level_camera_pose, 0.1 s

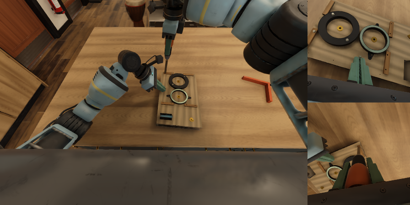R 66 291 453, -1 100 1, 27 0 96, 37. L 44 419 330, 64 77 -1, -1 -1 -100, 2. Base. Camera 473, 0 86 51, 100 0 0
R516573363499600501527500596037 L511605332564577499499499400002 B500500500

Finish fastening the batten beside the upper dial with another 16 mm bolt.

R516574364499600500527500596000 L511607332564577499499499400000
